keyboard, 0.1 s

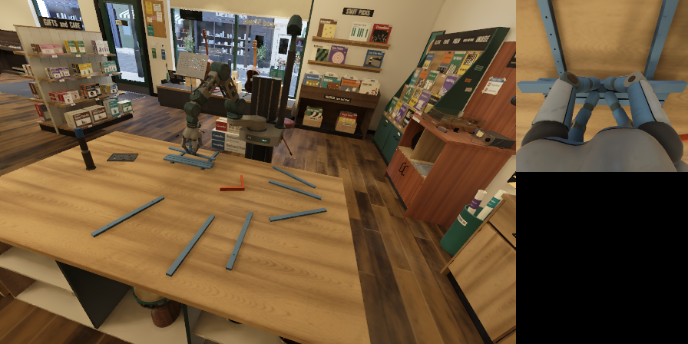R -355 620 1233, -6 100 1, 54 4 -84, 18, tips 0 -18 157, 18 0 157, 0 19 157, -20 0 157. Base. Camera 695, 5 51 86, 99 -10 0

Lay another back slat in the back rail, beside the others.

> d1 f6 w2 x15
